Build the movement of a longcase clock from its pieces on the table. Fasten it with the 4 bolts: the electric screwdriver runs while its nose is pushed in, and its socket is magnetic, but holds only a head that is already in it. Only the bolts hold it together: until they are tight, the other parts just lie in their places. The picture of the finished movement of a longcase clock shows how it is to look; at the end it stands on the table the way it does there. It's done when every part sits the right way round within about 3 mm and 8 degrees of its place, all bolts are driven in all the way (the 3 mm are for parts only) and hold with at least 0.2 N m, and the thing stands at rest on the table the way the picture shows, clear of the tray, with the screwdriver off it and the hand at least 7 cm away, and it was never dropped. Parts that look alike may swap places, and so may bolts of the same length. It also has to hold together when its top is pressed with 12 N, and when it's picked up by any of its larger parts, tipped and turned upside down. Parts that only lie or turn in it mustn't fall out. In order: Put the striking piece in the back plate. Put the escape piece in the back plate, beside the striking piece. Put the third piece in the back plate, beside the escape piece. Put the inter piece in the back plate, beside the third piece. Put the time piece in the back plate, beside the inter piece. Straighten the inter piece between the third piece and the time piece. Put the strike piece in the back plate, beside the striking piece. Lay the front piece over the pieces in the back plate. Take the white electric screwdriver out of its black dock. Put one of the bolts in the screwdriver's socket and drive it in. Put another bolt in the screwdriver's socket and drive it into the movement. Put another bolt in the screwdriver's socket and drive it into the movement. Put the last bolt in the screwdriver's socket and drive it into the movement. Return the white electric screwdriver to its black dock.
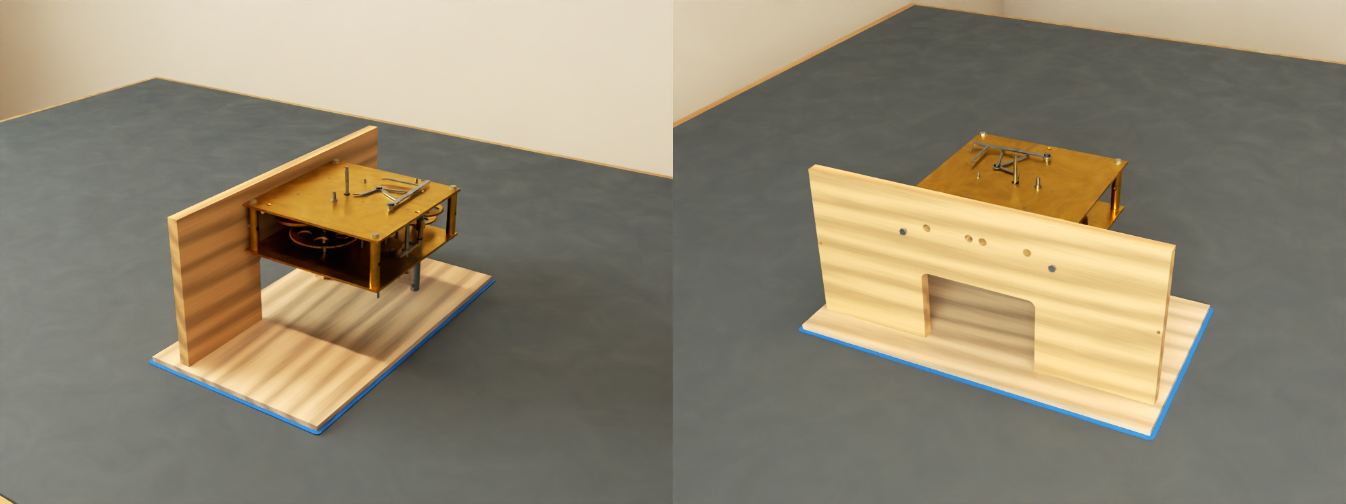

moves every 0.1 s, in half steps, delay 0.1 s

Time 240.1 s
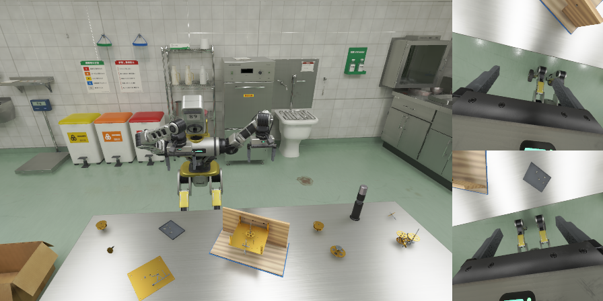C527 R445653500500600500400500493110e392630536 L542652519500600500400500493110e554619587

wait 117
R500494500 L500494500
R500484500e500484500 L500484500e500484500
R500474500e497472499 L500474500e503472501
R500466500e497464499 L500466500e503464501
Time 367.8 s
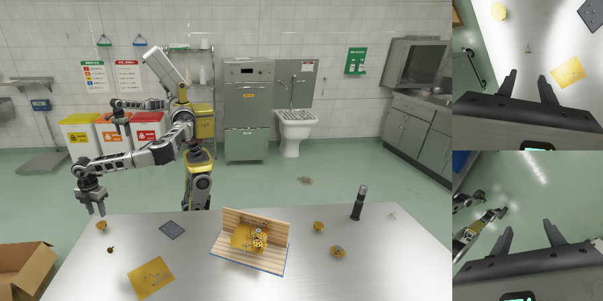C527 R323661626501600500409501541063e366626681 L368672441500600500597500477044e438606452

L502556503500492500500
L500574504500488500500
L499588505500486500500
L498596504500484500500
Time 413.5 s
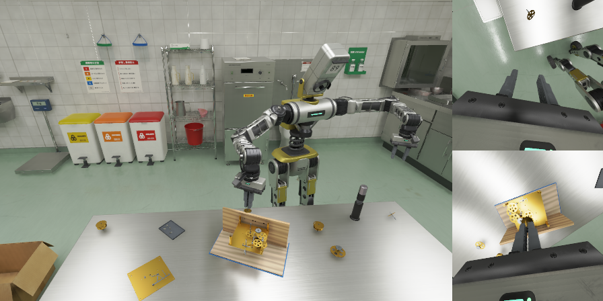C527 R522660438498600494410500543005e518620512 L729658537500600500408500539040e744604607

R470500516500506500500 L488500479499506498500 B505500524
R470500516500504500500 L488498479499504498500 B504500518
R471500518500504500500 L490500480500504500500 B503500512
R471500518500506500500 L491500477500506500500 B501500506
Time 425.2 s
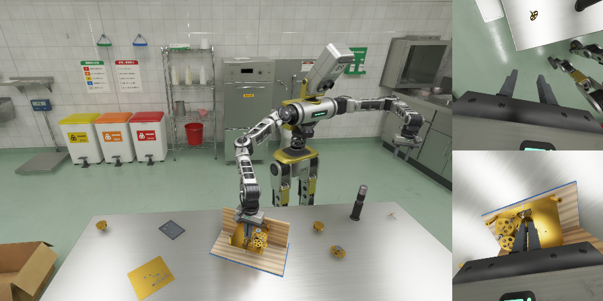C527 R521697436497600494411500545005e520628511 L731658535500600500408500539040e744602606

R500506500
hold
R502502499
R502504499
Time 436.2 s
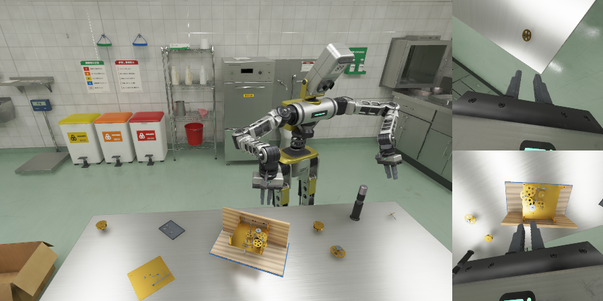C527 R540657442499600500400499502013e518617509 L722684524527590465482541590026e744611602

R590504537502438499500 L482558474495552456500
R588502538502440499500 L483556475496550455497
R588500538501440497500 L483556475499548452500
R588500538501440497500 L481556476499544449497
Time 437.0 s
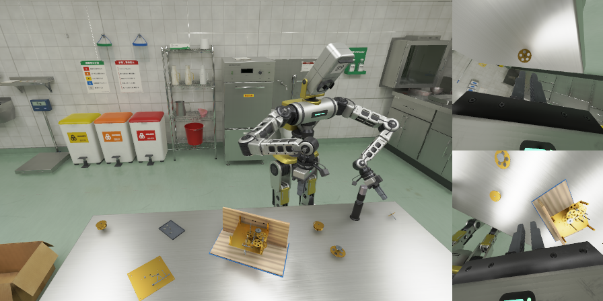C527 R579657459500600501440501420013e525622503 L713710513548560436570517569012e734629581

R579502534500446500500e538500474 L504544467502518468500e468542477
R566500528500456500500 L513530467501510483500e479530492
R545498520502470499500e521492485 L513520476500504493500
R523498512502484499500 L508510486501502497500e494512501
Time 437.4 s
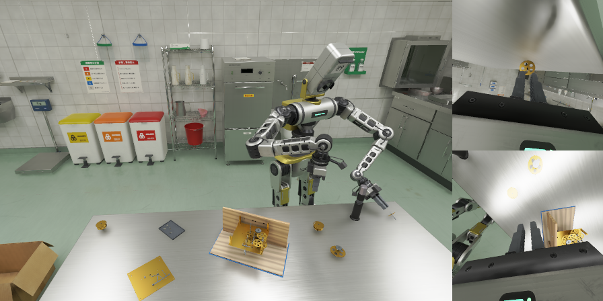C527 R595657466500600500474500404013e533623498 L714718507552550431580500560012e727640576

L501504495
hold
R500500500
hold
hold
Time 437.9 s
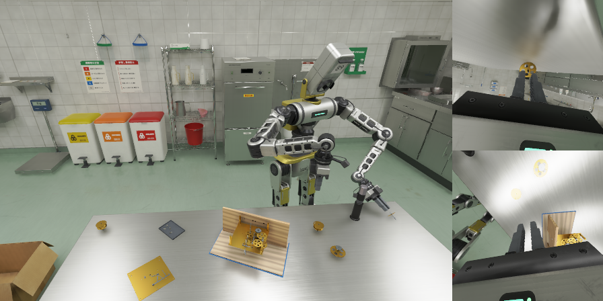C527 R597657467500600501478501403013e535622497 L715719505552550431581499559012e726641576

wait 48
L503502498
L508510490500508500500
L513516483500514500500
L514514485500510500500
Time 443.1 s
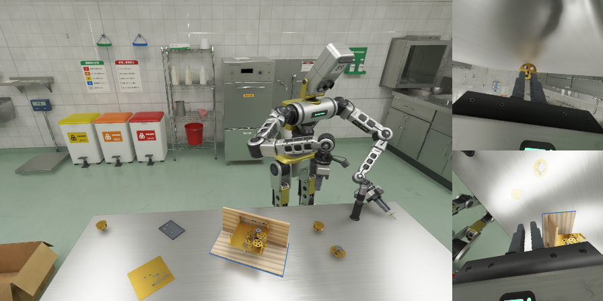C527 R597657467500600501478501403013e535622497 L716721504549550429583499556012e726641576

L509510488500506500500
L504508491
L503506493
hold
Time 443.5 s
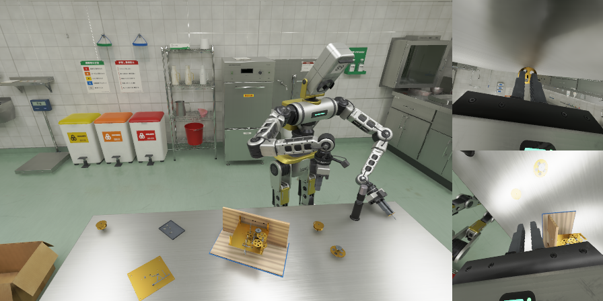C527 R597657467500600501478501403013e535622497 L718723501546550427585499553012e726641576

L502500496
L502500496
L502500496
hold
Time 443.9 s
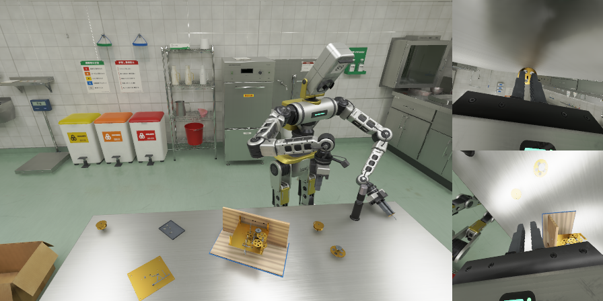C527 R597657467500600501478501403013e535622497 L718723501546550427585499553012e726641576

L502500496500500500488
hold
L502502499
hold
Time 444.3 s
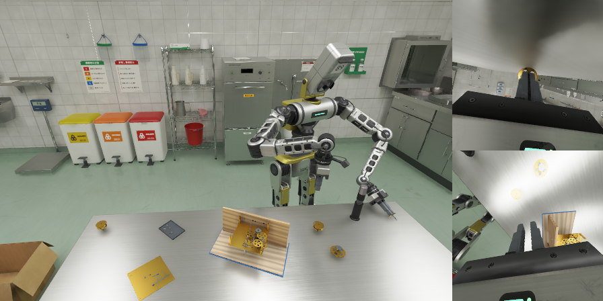C527 R597657467500600501478501403013e535622497 L718723500546550427585499553002e726641575

hold
hold
hold
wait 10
L500498500500500500508
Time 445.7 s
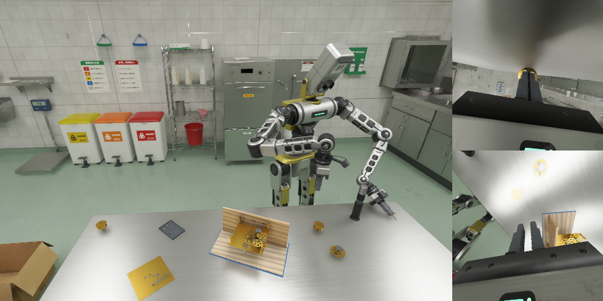C527 R597657467500600501478501403013e535622497 L718723500546550427585499553002e726641576

L500488500
L499472498
L499456498
L499450498
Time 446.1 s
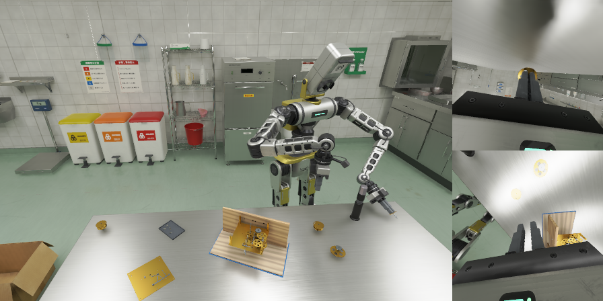C527 R597657467500600501478501403013e535622497 L718719500546550427585499553003e727640576

L501456497
L501470497
L500486500
hold
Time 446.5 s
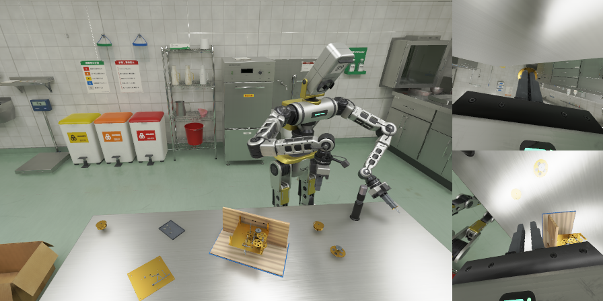C527 R597657467500600501478501403013e535622497 L718711500546550427585499553003e731634578

L500500500
hold
hold
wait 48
L508492505503498505500
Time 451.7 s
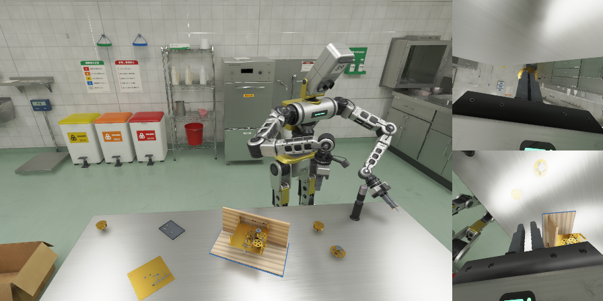C527 R597657467500600501478501403013e535622497 L718711500546550427585499553003e731634578

L517480509508494514500
L530464515513486522500e529448520
L540452523518480529500
L545444529522476533500
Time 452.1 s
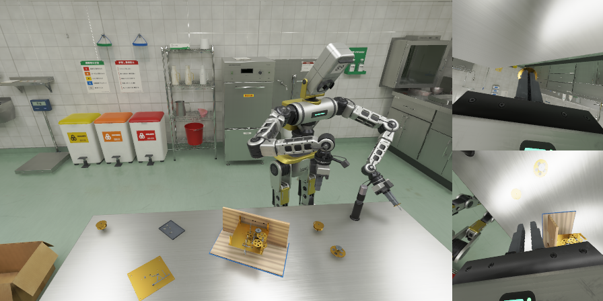C527 R597657467500600501478501403013e535622497 L722706502545559432582504558003e735628580

L549438531523474535500
L547436532525472534500
L545434531527470533500
L545434531528468530500
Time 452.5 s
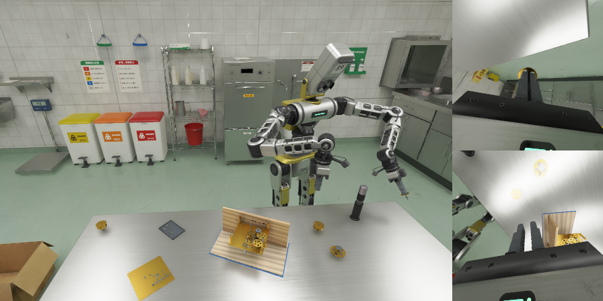C527 R597657467500600501478501403013e535622497 L732693509538579453566512574003e741612589

L547438535528468527500
L548438537530466526500
L548436537529466525500
L547434532530466522500
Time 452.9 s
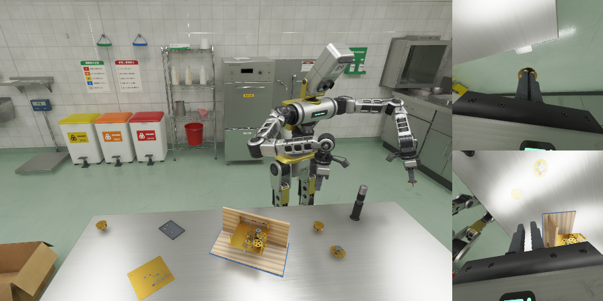C527 R597657467500600501478501403013e535622497 L742679516527594479543507590003e742603594

L548434529533464520500e491470473
L543438528532466518500
L536442525529470513500
L527456521521478508500
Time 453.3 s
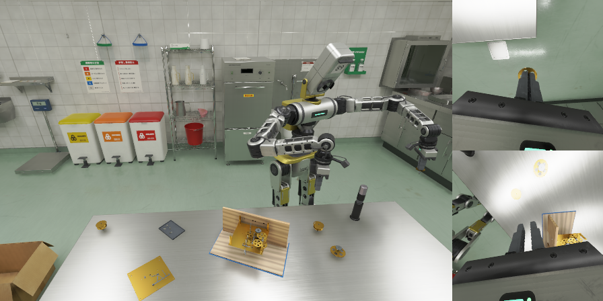C527 R597657467500600501478501403013e535622497 L752664523513599507519491598003e741597590

L518470515515484505500
L512484509508492502500
L504494502503498501500
hold
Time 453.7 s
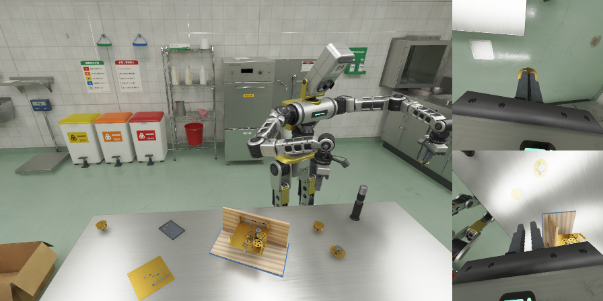C527 R597657467500600501478501403013e535622497 L757657527507598520507480598003e739595586

hold
hold
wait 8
R498496501 L499494498 B499500497
R491496501 L498494492 B498500490
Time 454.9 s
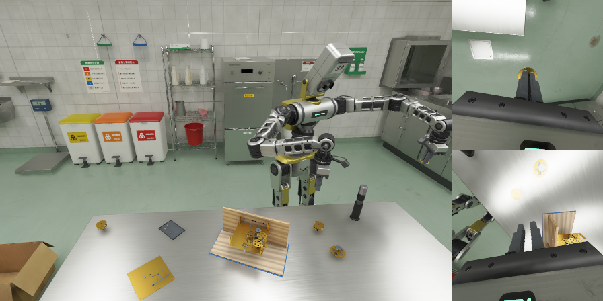C527 R597657467500600501478501403013e535622497 L757657527507598520507479598003e739595586

R480498502500504500500 L490498480500504500500 B496500482
R473500505500506500500 L482500471502506499500 B493500474
R471500506500506500500 L479500469502508499500 B491500466
R469500507500506500500 L480498470500508500500 B490500459
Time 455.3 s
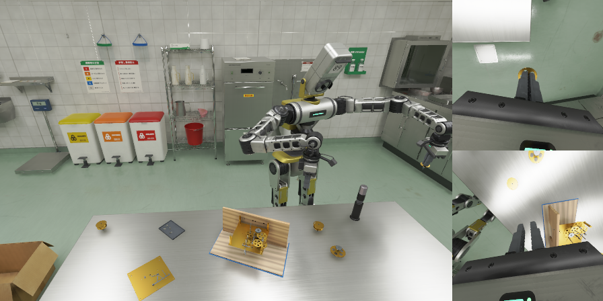C527 R583657471500600501469501405013e526621505 L748656515509598520516479596003e736595577

R470500509500506500500 L480500470500506500500 B488501452
R473500509500506500500 L478500471499506498500 B487501446
R474500511500506500500 L478500476497506499500e482494478 B485501440
R476500510500506500500e480486521 L479500477498506501500 B484501435
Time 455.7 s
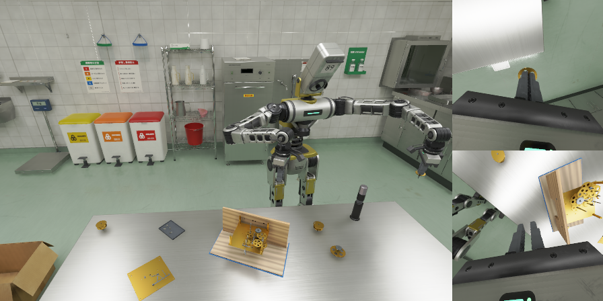C527 R556657485500600501450501413013e506619528 L727656494513598518536479591003e726596559

R478500511500506500500 L479498480500504500500 B483501430
R481498511500504500500 L479500485500504500500 B482501427
R486500511500504500500 L481500488500504500500 B481501424
R489498509 L486498492500504500500 B481502421
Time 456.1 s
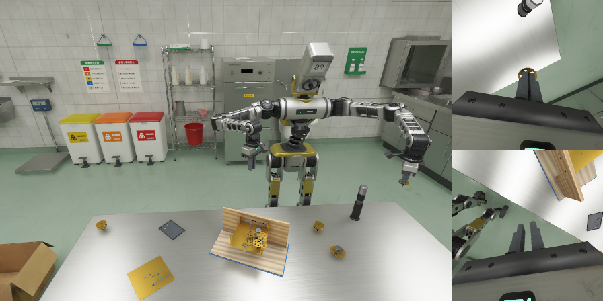C527 R526657511501600500430501429013e489617565 L694656477516598514557479579003e707595540

R491500508500502500500 L489500493 B480502419
R494500506500502500500 L492500495498502501500 B480501419
R496500505 L495500499 B480501420
R499500503 B480502421
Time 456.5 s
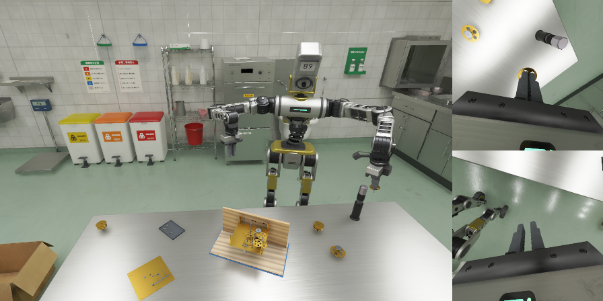C527 R503657546501600500413501450013e481616608 L655656468519598509577479561003e684595526

R503500498 L503500501 B481502422
R504500495 L507500500 B482501424
R503500493500498500500 L510500501500498500500 B483501428
R505500490 L513500502 B483501433
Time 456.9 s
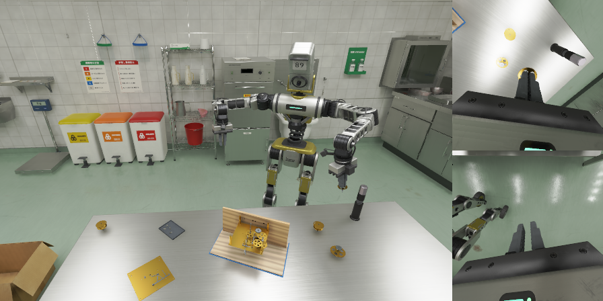C527 R492657581501600500404501472013e485616648 L622656470521598504589479541003e663595519

R507498484500496500500 L521500499500496500500 B484501437
R506500482 L525500499500494500500 B486501443
R505500481500496500500 L524500497500496500500 B488501449
R504500476500494500500 L527500495500496500500 B489500455
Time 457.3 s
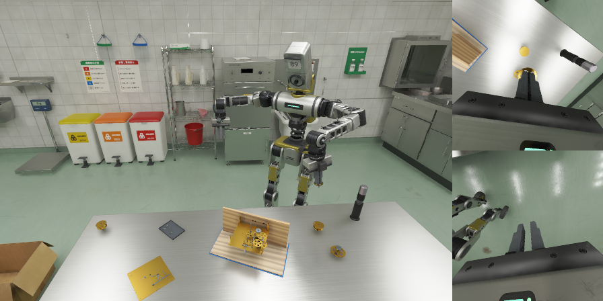C527 R490657608501600499401501488013e494617676 L600656477522598501594479527003e648595518

R505500474501494502500 L530500496500494500500 B491500462
R505500474501494502500 L533500496500494500500 B493500470
R506500471502494499500 L535502493500494500500 B494500478
R506500468500494500500 L539502491500494500500 B496500486
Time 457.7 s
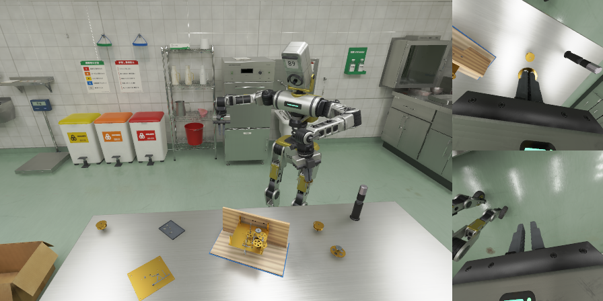C527 R491657619500600500400500494013e501619688 L592656481521598499596479520003e642595517

R505500466500494500500 L540500492500492500500 B499500493
R505500469500494500500 L536500494500492500500 B505500497
R504502479500494500500 L523502495 B514500495
R500502493500498500500 L505500497 B526500490
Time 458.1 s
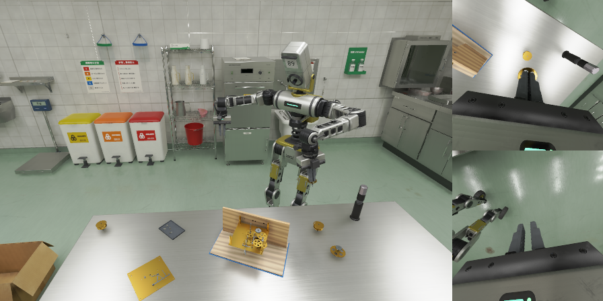C527 R491656615500600500400500492013e501621684 L596656480521598499595480523003e647595516

R496502505500502500500 L488500500502502499500 B538499486
R495502510 L481502500 B548499483
R495502510500504500500 L482502501499502498500 B555499480
R499500510 L487502501500502500500 B560499478
